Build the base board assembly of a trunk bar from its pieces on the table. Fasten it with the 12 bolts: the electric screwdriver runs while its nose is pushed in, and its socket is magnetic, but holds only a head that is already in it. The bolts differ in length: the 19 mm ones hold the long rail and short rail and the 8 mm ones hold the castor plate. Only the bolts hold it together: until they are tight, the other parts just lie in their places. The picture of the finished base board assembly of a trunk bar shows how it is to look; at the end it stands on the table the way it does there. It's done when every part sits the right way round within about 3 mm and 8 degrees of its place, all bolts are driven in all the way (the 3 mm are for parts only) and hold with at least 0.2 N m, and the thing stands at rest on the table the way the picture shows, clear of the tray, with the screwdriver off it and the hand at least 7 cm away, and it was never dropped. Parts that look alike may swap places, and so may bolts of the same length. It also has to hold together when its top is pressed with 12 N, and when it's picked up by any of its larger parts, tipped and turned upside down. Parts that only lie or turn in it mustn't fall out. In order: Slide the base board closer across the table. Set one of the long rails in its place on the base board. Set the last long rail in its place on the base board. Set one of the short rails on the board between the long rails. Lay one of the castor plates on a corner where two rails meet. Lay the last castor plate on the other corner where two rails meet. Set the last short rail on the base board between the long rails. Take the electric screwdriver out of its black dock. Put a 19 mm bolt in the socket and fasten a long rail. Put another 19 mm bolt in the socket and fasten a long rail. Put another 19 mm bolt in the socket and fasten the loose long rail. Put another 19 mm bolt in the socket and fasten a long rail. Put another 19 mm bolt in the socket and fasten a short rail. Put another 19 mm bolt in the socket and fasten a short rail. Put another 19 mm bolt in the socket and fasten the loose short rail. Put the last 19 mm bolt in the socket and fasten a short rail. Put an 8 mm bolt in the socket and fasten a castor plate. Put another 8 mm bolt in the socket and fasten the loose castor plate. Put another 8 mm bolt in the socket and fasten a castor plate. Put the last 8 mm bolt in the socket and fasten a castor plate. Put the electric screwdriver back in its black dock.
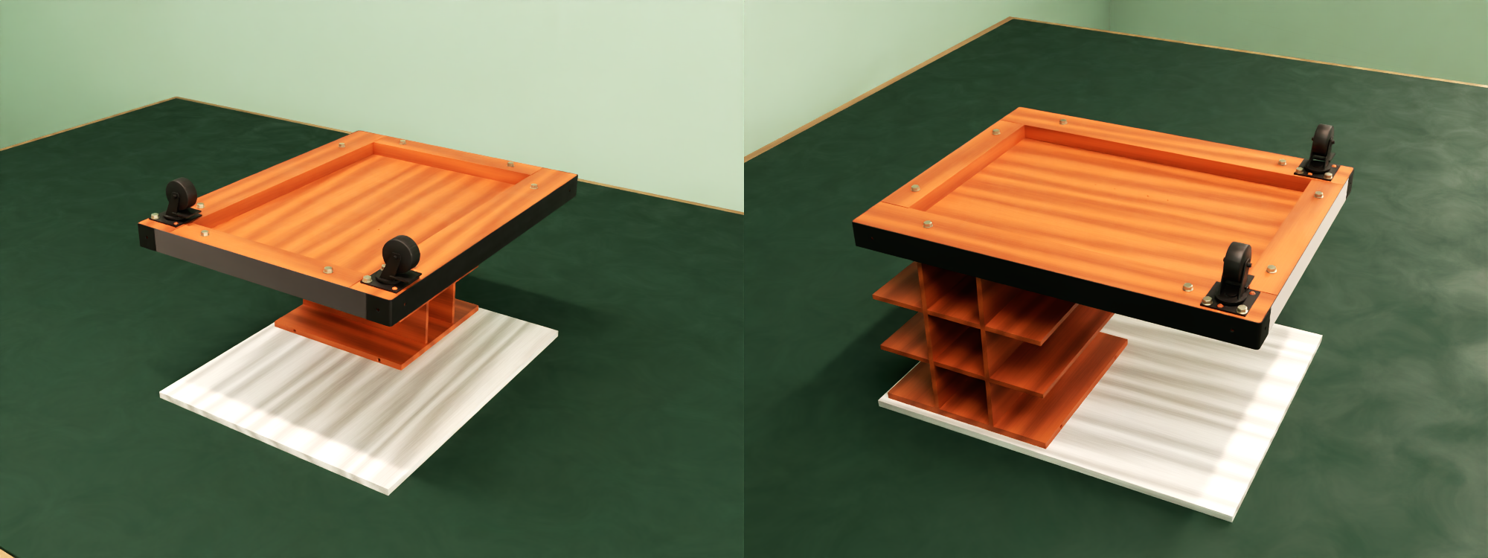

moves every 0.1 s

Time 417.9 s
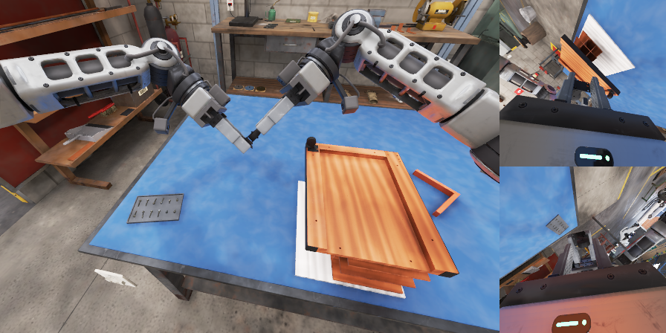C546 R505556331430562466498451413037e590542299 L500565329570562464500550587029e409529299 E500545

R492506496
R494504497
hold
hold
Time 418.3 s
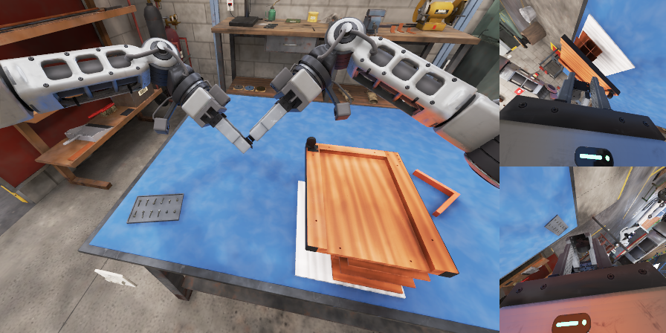C546 R503558330430562466499451413037e590544299 L500565329570562464500550587029e409529299 E500545

R500500500500500500464
hold
hold
hold
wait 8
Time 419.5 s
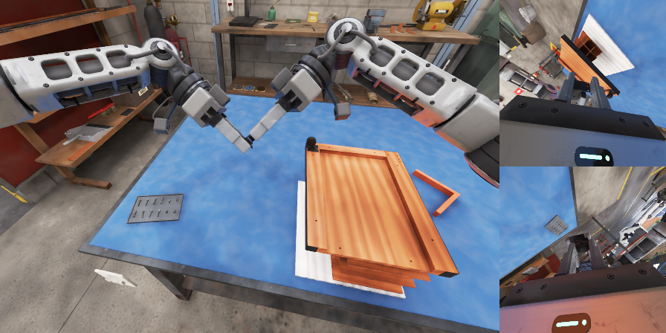C546 R503558330430562466499450413023e590544299 L500565329570562465500550587029e409529299 E500545

L500500499500501499515
L500500499500501499514
L500500500500500500500
hold
hold
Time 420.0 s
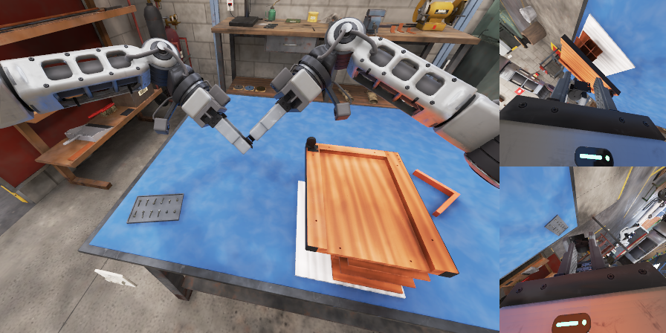C546 R503558330430562466499451413023e590544299 L500565329570561464500550587043e409529299 E500545

L500500500
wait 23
L498498501
L493493503
L485488507
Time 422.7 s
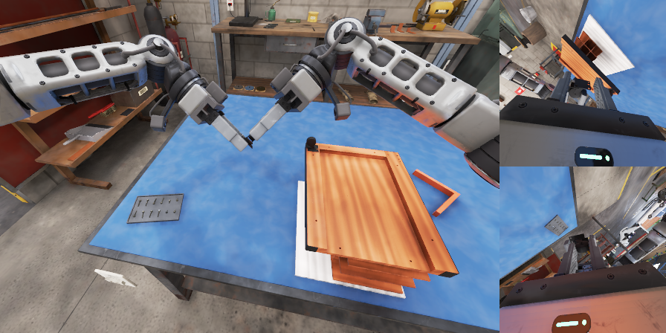C546 R503558330430562466499451413023e590544299 L499564329570561464500550587043e408529299 E500545

L476483509502501501500
L468482508505503503504
L461485505510506506500
R503501500500501498500 L457492499514508508504
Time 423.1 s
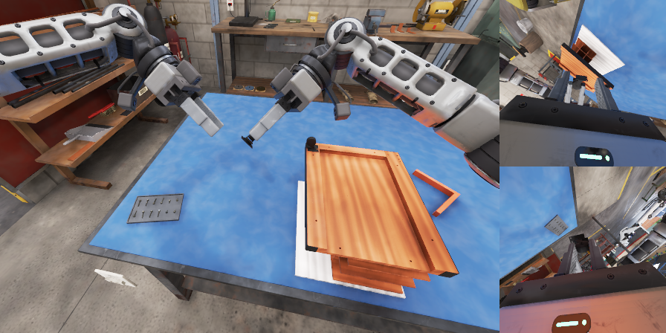C546 R503558330430562466499451413023e590544299 L486557333566567466502543590047e403524296 E500545

R511502502498504495500 L453499491517511511500
R523503504496507491500 L452505486518513513505
R535505508493512485500 L452506484518515514500
R545506510492516481500 L453507484517516515504
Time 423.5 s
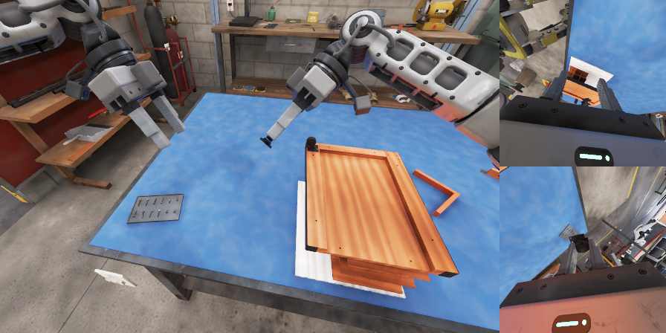C546 R514560332436571470478446419023e594541297 L463558327545586478516517597061e393520286 E500545

R550508510491518480500 L452507485517517516500
R551509509492519480500 L452508486516517517505
R551509510493519481500 L451507487514518517500
R551509511494520481500 L454505488512517517503
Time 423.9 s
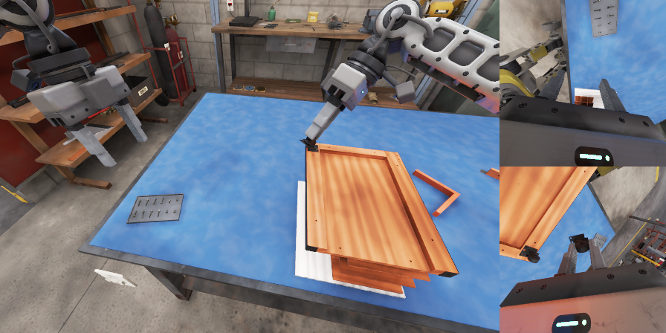C546 R536564336451584477442449436023e602535292 L443561321518598491539501592069e384519276 E500545

R551509512495521481500 L460504488510515515500
R551508512496522481500 L469503490507512513500
R551508512498523482500 L479502494504509509500
R551507512499523483500 L488500498502505506500
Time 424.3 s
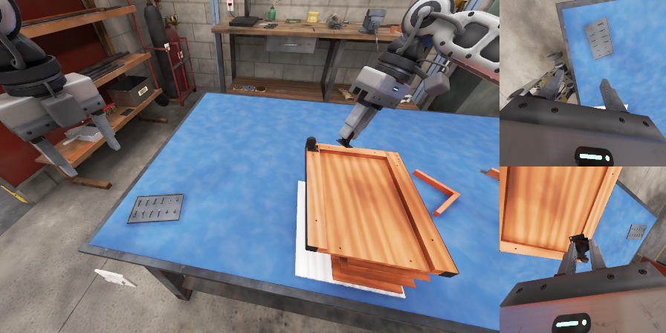C546 R558568341469594486414465464023e608531288 L431562318502600499553500585069e380520268 E500545

R552506511499523484500 L495500499501502503500
R552506511501524484500 L499500500501501501504
R553507511502524484500 L500500500500500500500
R551507510503523485500e508493490
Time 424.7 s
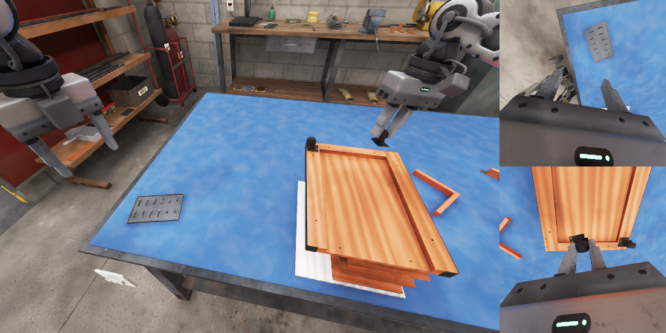C546 R578570345485599493402484493023e612529283 L430562318500600500554500584073e380520268 E500545

R545506509503520488500 Le501497499
R536503507503517491500
R525502505503512493500 L501499500
R515503503502507496500 L500502499500500500503
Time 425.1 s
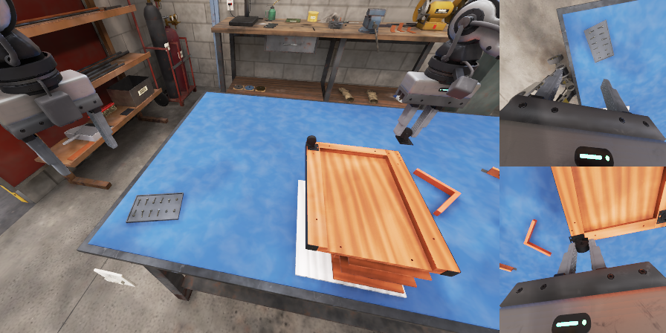C546 R594571348499600500402499518023e614526280 L430561318500600500554500584074e380518268 E500545

R506501502501503498500
L500500500500500500494
hold
hold
L500500500500500500504
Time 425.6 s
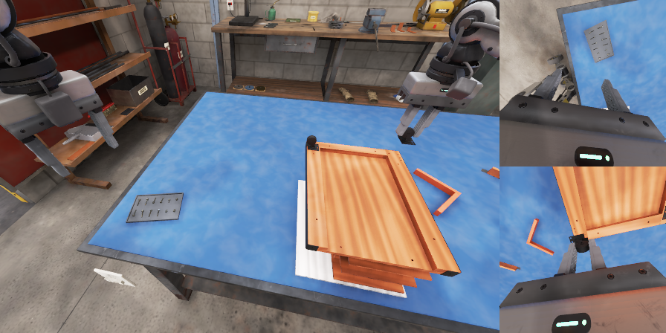C546 R595571349500600500402500520023e614526280 L430561318500600500554500584076e380518268 E500545

hold
hold
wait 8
E496500
E477500
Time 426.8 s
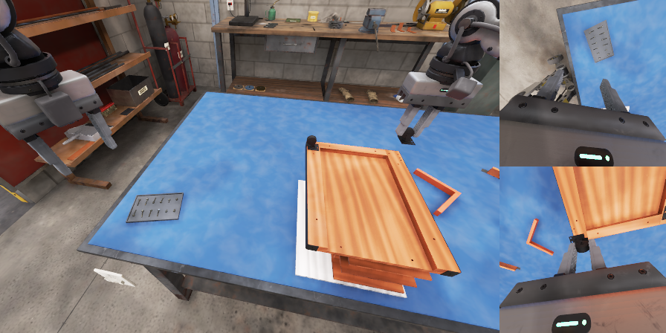C546 R595571349500600500402500520023e614526280 L430561318500600500554500584070e380518267 E500545

E448500
E422500
E412500
E426500
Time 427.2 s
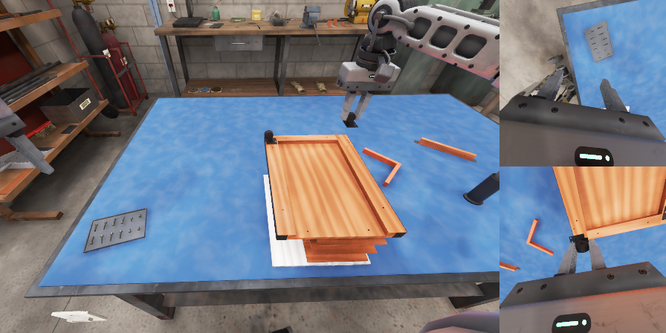C546 R561571369500600500400500493023e598526308 L410561296500600500530500596070e374518234 E485545

hold
hold
hold
hold
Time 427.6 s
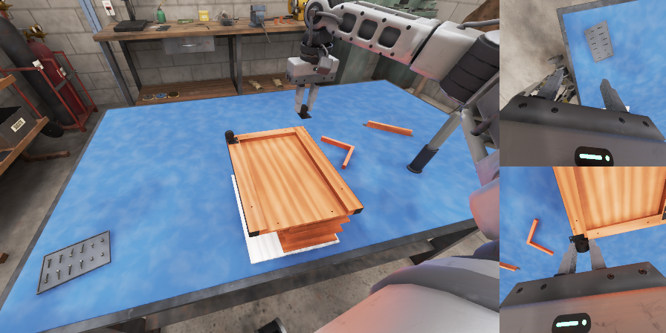C546 R539571377500600500402500478023e584526322 L401561281500600500514500599070e376518215 E476545

hold
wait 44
R500502500
R499509501
R498516502
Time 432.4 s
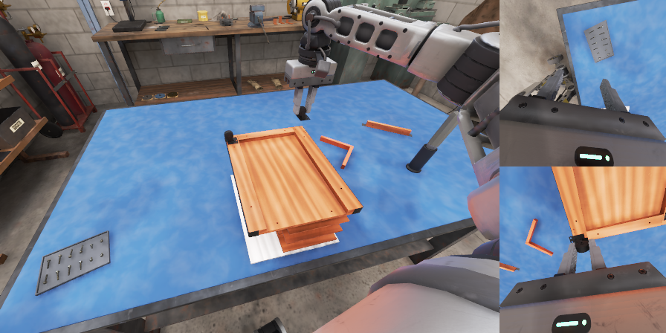C546 R538572377500600500403500478023e584526323 L401561281500600500514500599070e376518214 E475545

R498521503501500500500
R498521502
R499515501
R500509499
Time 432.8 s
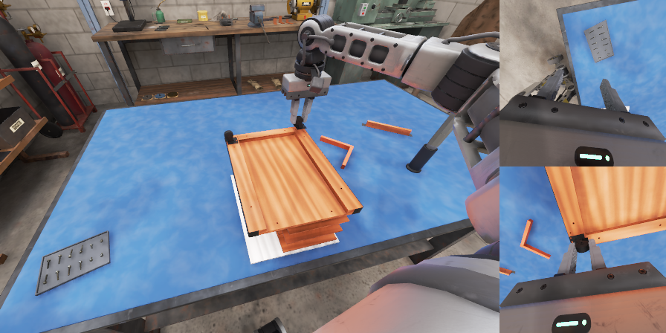C546 R537580378500600501403500478023e584529323 L401561281500600500514500599070e376518214 E475545

R501506498
R502506497
R501505497
R500503498
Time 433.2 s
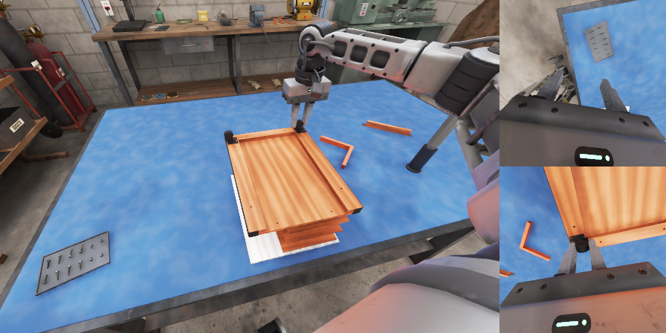C546 R538583377500600501403500478023e585530322 L401561281500600500514500599070e376518214 E475545

R499502499
R499502499
R500502500
R500502500
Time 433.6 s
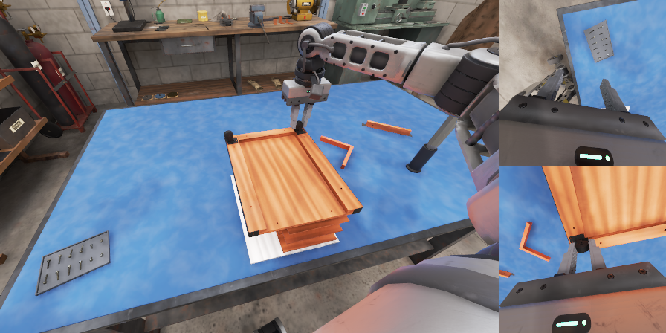C546 R538584377500600501403500478023e585530322 L401561281500600500514500599070e376518214 E475545

R500502500
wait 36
R499500500
R499498500
R499497500
R499497499501500500500
hold
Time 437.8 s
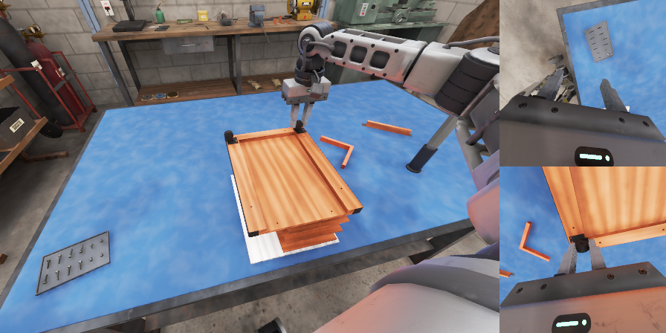C546 R538583377500600501403500478023e585530322 L401561281500600500514500599070e376518214 E475545

hold
R501502500
R501503499
R501504499
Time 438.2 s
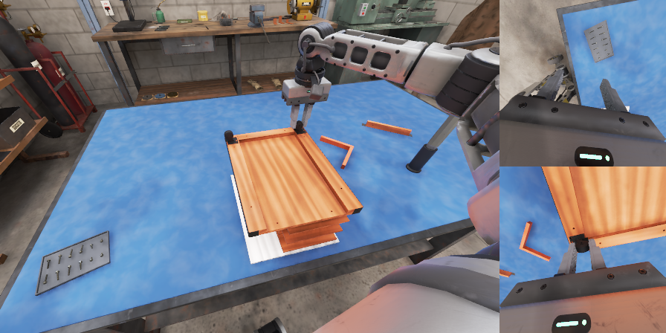C546 R538583376500600502403501478023e586530322 L401561281500600500514500599070e376518214 E475545

R501504500
hold
R501505500
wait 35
R501504500
R501500500
R502497500
